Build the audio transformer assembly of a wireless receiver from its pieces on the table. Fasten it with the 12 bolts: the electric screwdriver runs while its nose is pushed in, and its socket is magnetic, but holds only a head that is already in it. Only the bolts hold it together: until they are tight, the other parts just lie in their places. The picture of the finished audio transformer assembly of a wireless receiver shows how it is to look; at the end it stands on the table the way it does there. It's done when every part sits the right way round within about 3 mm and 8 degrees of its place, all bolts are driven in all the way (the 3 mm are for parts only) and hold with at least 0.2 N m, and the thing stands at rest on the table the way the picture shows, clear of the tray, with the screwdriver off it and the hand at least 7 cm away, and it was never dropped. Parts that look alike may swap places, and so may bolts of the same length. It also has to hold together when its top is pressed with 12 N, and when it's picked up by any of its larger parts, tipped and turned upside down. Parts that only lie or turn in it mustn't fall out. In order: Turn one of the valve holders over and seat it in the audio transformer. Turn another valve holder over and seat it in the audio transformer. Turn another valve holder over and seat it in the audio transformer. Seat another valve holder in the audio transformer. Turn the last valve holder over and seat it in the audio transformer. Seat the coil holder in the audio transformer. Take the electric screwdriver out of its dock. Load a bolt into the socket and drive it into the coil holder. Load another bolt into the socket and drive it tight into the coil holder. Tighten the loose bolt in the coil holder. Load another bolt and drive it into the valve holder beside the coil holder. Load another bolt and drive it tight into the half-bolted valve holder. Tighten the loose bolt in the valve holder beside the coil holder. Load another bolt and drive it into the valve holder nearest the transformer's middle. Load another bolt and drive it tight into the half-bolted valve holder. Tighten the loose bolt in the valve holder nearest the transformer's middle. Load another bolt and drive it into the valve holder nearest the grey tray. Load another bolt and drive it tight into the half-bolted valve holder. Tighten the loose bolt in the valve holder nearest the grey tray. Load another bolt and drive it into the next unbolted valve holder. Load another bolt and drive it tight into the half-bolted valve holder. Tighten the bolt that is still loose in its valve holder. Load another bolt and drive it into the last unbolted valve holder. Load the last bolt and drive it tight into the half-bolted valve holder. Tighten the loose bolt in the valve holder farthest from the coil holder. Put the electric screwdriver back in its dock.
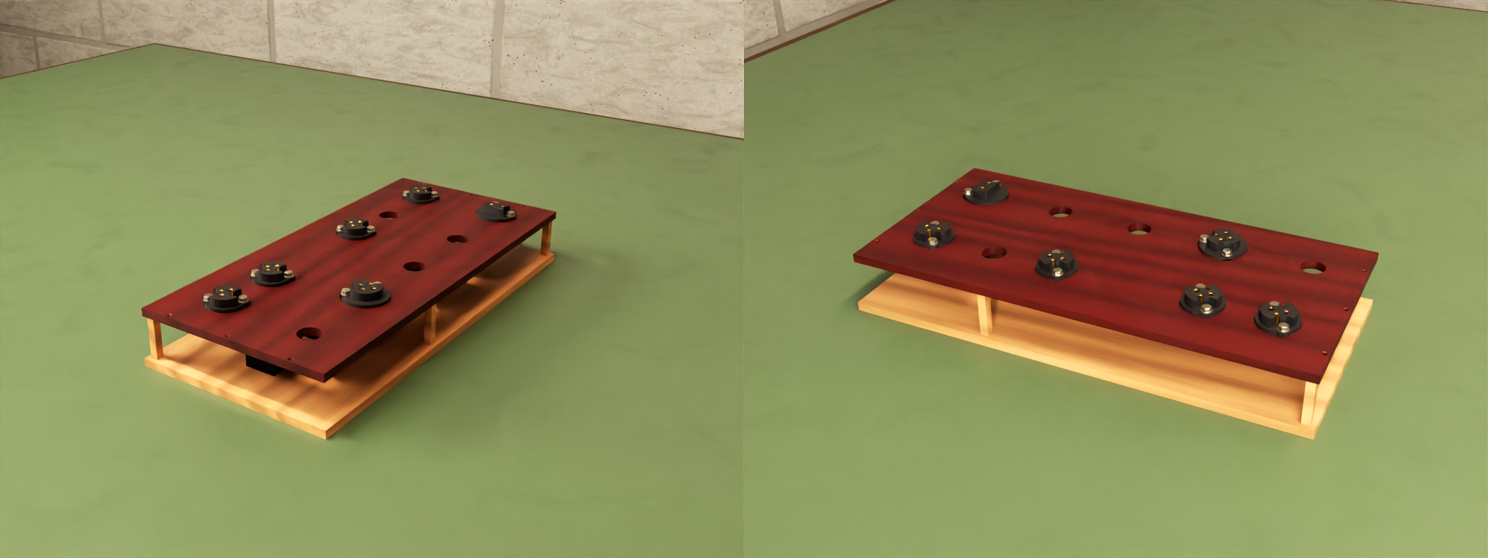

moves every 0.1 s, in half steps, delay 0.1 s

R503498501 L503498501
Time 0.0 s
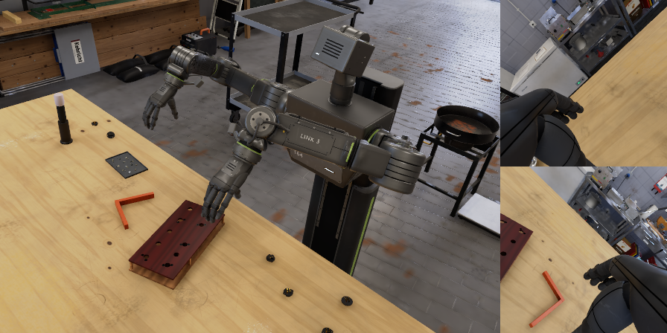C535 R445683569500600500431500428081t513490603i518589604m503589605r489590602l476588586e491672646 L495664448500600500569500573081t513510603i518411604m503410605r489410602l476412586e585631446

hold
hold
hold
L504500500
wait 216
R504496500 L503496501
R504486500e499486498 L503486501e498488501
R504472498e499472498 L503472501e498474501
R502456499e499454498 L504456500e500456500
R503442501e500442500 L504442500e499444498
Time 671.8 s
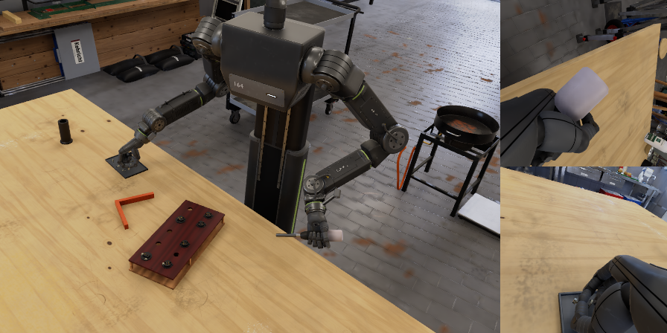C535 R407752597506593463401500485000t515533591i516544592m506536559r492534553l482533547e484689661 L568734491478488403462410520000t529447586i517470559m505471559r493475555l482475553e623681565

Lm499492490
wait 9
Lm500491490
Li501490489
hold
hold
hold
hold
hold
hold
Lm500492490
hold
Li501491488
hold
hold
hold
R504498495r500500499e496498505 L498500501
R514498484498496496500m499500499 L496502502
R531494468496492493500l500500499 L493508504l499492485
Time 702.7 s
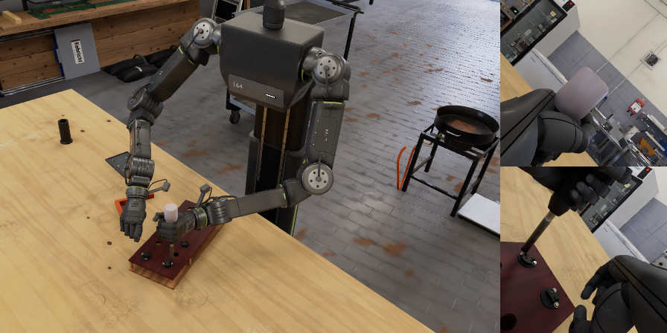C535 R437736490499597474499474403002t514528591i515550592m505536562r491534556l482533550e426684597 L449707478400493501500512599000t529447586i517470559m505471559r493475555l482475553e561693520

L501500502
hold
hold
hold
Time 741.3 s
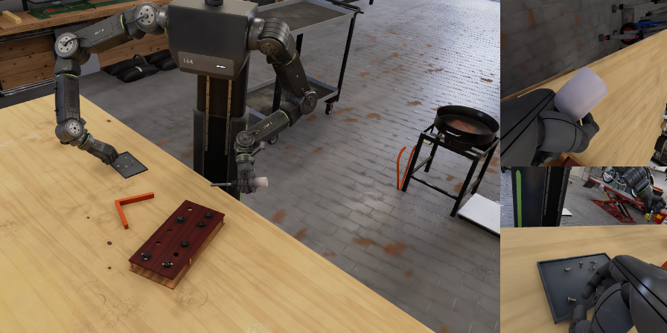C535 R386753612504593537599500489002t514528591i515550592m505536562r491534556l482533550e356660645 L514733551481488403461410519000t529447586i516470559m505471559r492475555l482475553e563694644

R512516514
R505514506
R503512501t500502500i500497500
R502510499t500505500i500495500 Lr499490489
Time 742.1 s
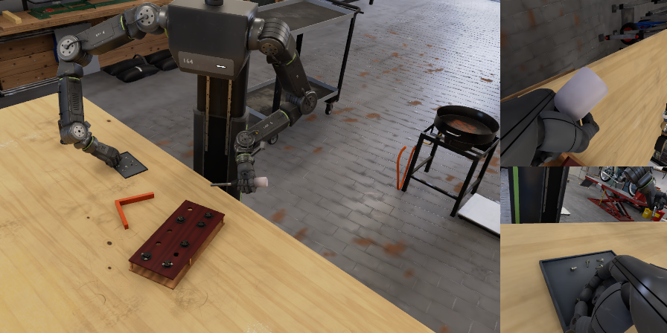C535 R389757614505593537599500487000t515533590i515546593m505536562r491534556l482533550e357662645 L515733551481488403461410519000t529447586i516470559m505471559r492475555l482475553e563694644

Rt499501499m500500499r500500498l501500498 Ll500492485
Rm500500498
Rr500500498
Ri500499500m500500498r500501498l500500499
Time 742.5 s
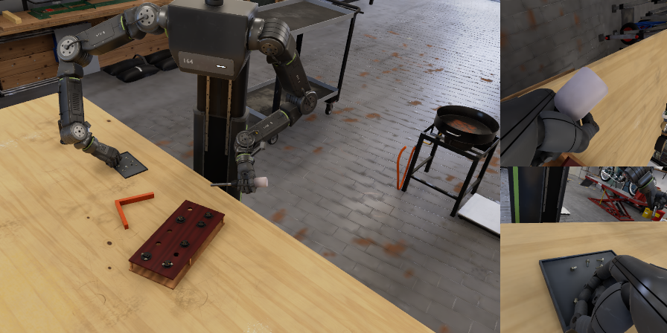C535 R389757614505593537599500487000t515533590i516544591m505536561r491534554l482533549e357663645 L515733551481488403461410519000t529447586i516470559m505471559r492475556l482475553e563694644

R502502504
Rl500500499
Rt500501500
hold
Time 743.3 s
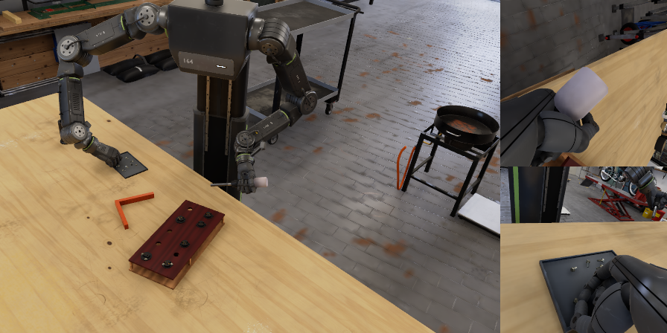C535 R389757614505593537599500487000t515533590i516544592m505536559r491534552l482533547e357663645 L515733551481488403461410519000t529447586i516470559m505471559r492475556l482475553e563694644

hold
hold
Lr500490488
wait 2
Rt500501499 Li501491488
R501498502
R501496502 Lr499491488
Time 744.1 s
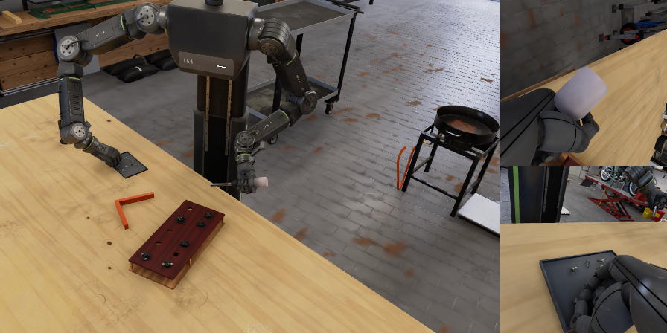C535 R389757614505593537599500487000t515533590i516544592m505536559r491534552l482533547e357663645 L515733551481488403461410519000t530447586i517470559m505471559r493475555l482475553e563694644

R500492500
R502488499
R502482499 Lr498490488l499492485
R503478501 L503500501
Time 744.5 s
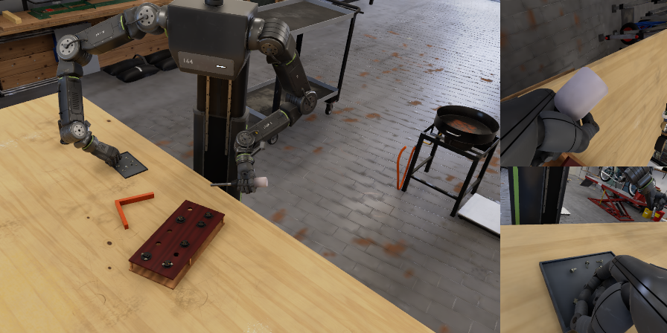C535 R389756614505593537599500487000t515533590i516544592m505536559r491534552l482533547e356662646 L514733551481488403461410519000t530447586i517470559m505471559r493475555l482475553e563694644

R503476501
R501476502
R501482502
hold
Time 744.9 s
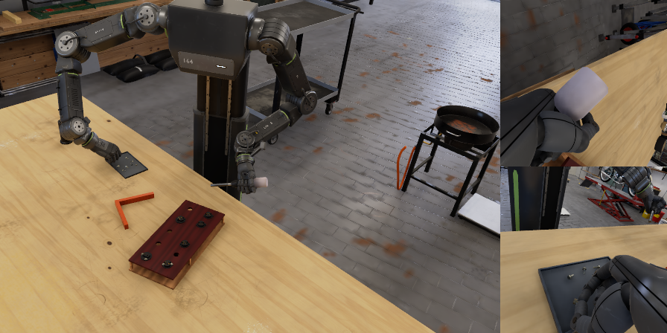C535 R389752614505593537599500487000t515533590i516544592m505536559r491534552l482533547e355659647 L515733551481488403461410519000t530447586i517470559m505471559r492475555l482476553e563694644

Lr499490489l500491485
hold
Li501491488
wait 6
Ll500491485
hold
Lm499492490
hold
Li500490489
hold
hold
hold
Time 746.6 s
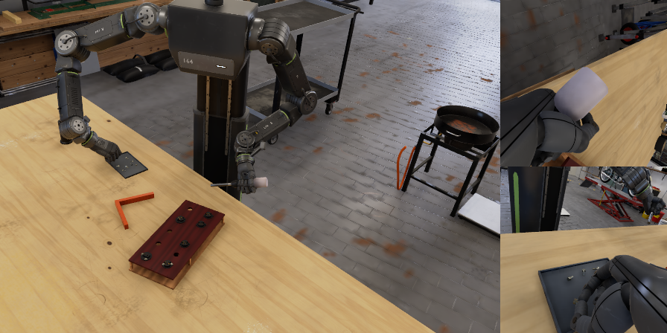C535 R389752614505593537599500487000t515533590i516544592m505536559r491534552l482533547e355659647 L515733551481488403461410519000t529447586i516470559m504471559r492475556l482475553e563694644

Li501491488
Lt500497499
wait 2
Lt499497498i502491488
R504498500500502500500 L501500502m500492490r499491488
R513496495500508500500t501502499i500498499m500500499 L497502504
R525494492500514500500 L493508504t499498499
R541490483498524501500r500500499 L489514505t499499499
R555486476498534501500 L485520506503500501500
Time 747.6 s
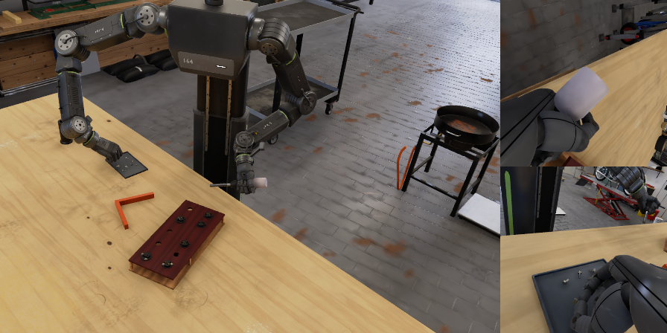C535 R390751613506593537599500484000t515533590i516544592m505536558r491534552l482533547e355659647 L514734551481488403461410519000t530446586i517470559m504471559r492475555l482475553e562694644

R565482469500542500500t500502499 L485524506
R572480465500544500500 L485526506
R575482466499546498500 L485526506
R576484468499546498500 L485522506i501491488
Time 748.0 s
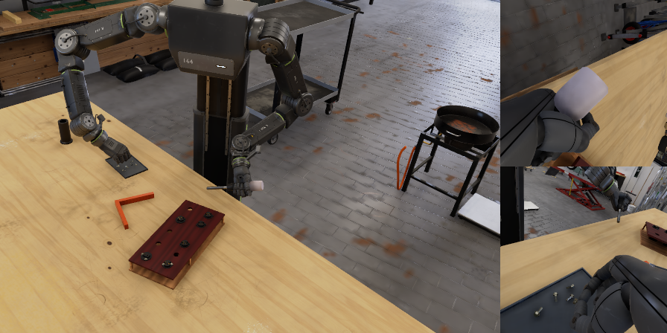C535 R400749608513593535593501463000t515533590i516544592m505536558r491534552l482533547e355658649 L511738552481488402461410518000t530447586i517470559m504471559r492475555l482475553e559696644

R576486468499546498500e500500496 L487516505
R577486467500546500500 L491510505l499492485
R578484464498546501500 L495506503
R579482466498546501500 L495506503
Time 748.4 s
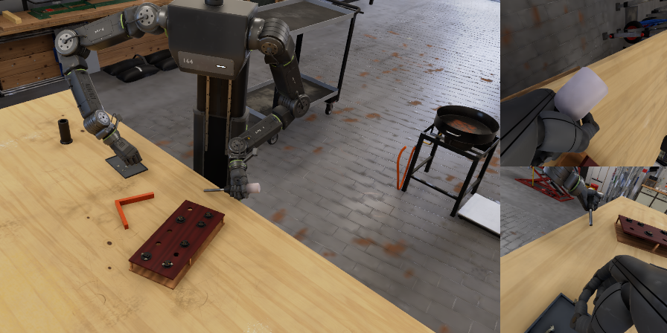C535 R415747601523593530578501437000t515533590i516544592m505536558r491534552l482533547e355658648 L509741552481488402461410518000t530447586i517470559m504471559r492475555l482475553e557697643

R581482465497546499500 L495506503
R581486465499546498500i500499500 L495504503
R582494462498546496500 L495504503
R581502461499548498500 Lm500491490
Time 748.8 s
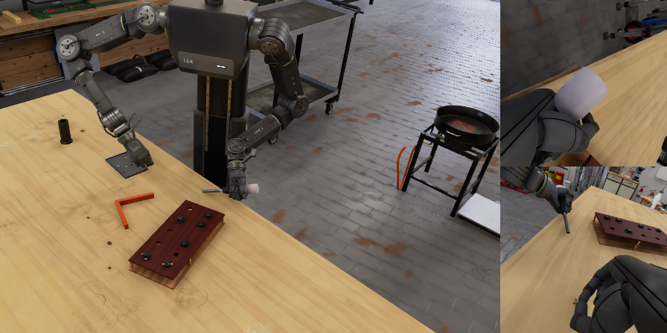C535 R428744595529593523559501419000t515533590i516544592m505536558r491534552l482533547e356661646 L507742552481489402461410518000t530447586i517470559m504471559r492475555l482476553e556697643

R579510462497548499500 L496504502l500491484
R579514462498550501500 L496504502
R577516462498550501500i500498499 L496504502
R576518463499550503500 L496502502
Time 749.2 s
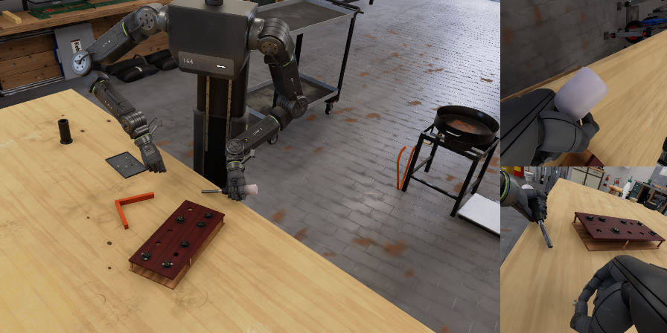C535 R441746589535593515539500408000t515533590i516544592m505536558r491534552l482533547e366676651 L507743552481489402461410518000t530447586i517470559m505471559r492475555l482475553e555698643

R574518464499550503500 L496502502r500490489
R574518464501548502500 L496502502
R577518465501548502500t500502499 L497502504
R579520466501548502500 L496502505
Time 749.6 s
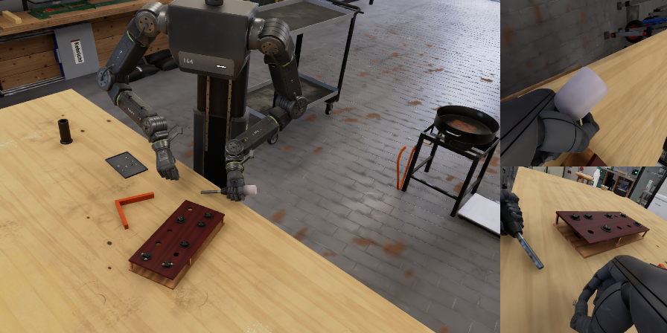C535 R455749581538593503508500400000t515533590i516544592m505536558r491534552l482533547e384692657 L506744553481489402461410518000t530447586i517470559m505471559r493474556l482475553e554698643

R577520470499546503500
R568522474499540503500 L497502504
R553526482499530503500 L498502501r499491488
R537530488501520502500 L498502501
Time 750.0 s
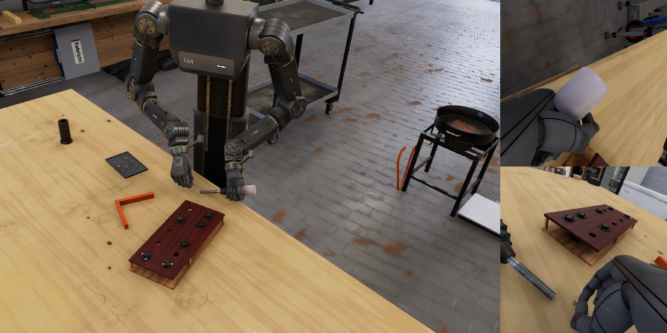C535 R466751576537593495485500401000t515533590i516544592m505536558r491534552l482533547e408702661 L505744553481489402461410518000t530447586i517470559m505471559r493474556l482475553e553698643

R518530495500512500500
R506526499 L498500501r498490488
R501522502 L498500501
R501514502 L498502501
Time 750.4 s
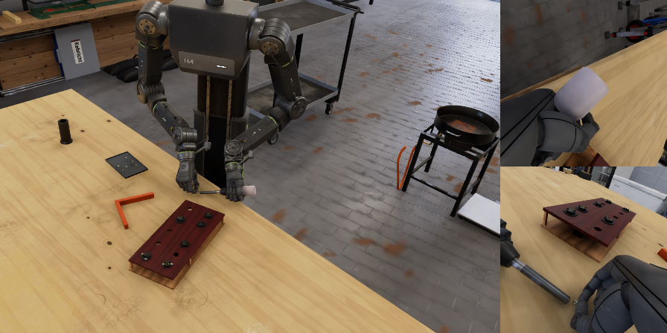C535 R471757574536593491476500403000t515533590i516544592m505536558r491534552l482533547e417703662 L505744553481489402462409518000t530447586i517470559m505471559r493475555l482475553e553698643

R499510503 Ll500491484
L498500501m500492490
Lr499490489
hold
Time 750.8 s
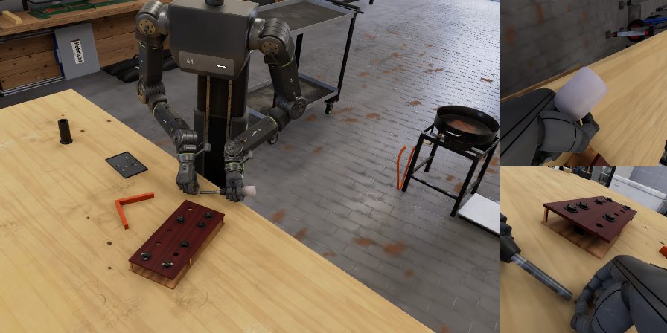C535 R471758574536593491476500403000t515533590i516544592m505536558r491534552l482533547e418703662 L505745553481489402462409518000t530447586i517470559m505471559r492475555l482475553e553698643

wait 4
Ll500491485
hold
Li500491488
hold
hold
hold
Li501491488
hold
hold
hold
Lm499492490
hold
Rt501503499i501497498l500501499
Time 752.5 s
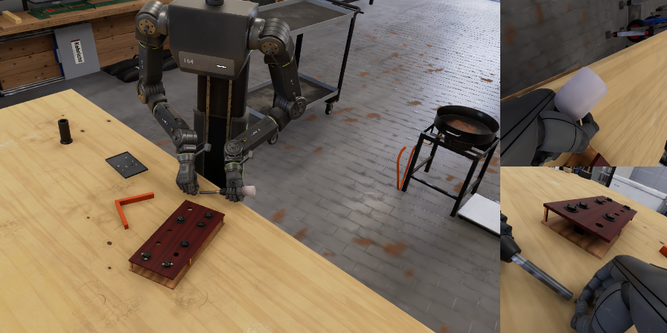C535 R471758574536593491476500403000t515533590i516544592m505536558r491534552l482533547e418703662 L505745553481489402462409518000t529447586i516470559m504471559r492475556l482475553e553698643

Rt501504499i501496498m500501498r500501498 L496498500
Rm500500498l500501498
Rt501504498m500500498 L493500499
Rm500500498r500500498l500500498 L492500502i502491488
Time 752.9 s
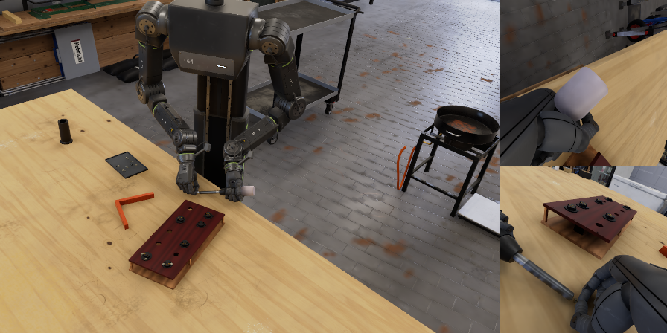C535 R471758574536593491476500403000t515534590i516543592m505537556r492535550l482534545e418703662 L505745553481489402462409518000t529447586i516470559m504471559r492475556l482475553e553699643

L490500503
L490500503m500492490r499491488l499492485
L488500504
Rr500501500 L488502506
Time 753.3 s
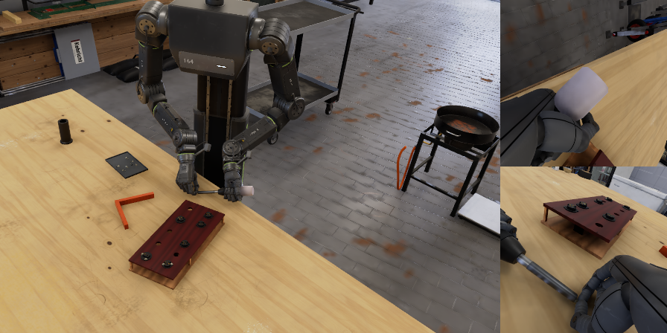C535 R471758574536593491476500403000t515534590i516543592m505537555r492535548l482534544e418703662 L504745553481489402462409518000t530447586i517470559m504471559r493475555l482476553e552699643

L488502506i501491488
L487502505
hold
R503504501 Ll500491485
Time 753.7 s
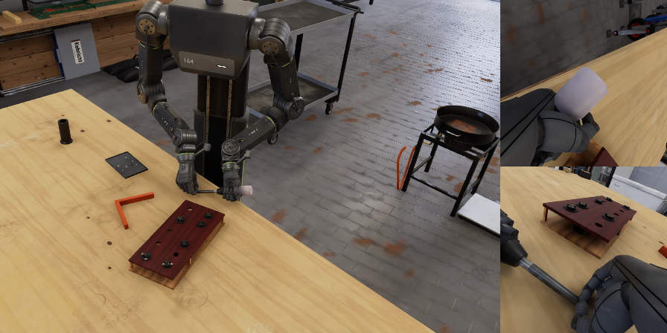C535 R470758575536593491476500403000t515533590i516543592m505537555r492536548l482534544e418703662 L502745554480489403462409518000t530447586i517470559m505471559r493475555l482476553e551699643

L494500501
L494500501499498498500
Ri500497499 L496500500
R504502498t502505498 L497500499
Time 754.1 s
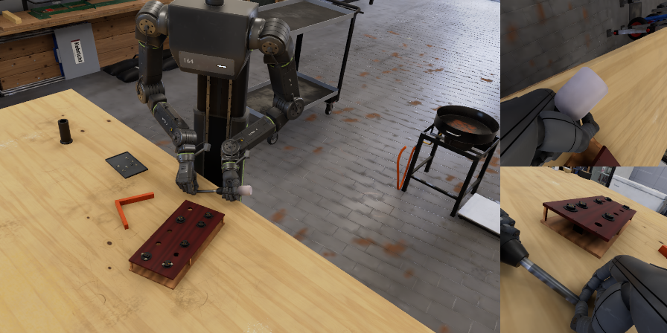C535 R470758575536593491476500403000t515533590i516543591m505537555r492536548l482534544e418703663 L502745554480490403462409518000t530447586i517470559m505471559r493475555l482475553e551699643

Rm500501499 L504500498
Rt501503499i500498499 L508498498
Rt501500500i500499500m500500501 L514496497
Rt500499500i500501500m500499501 L516494496
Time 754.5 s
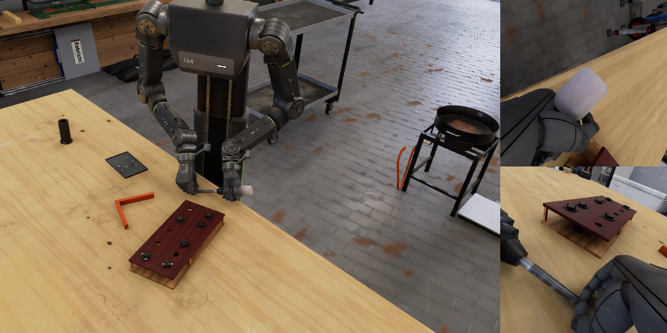C535 R470758575536593491476500403000t514533590i516543592m505538554r492536548l482534544e418703662 L502745554480490403462409517000t530447586i517470559m505471559r493475555l482475553e552699643

Rt500498500i500502500 L521490496
L519488497
Rt500498500 Li500491488
hold
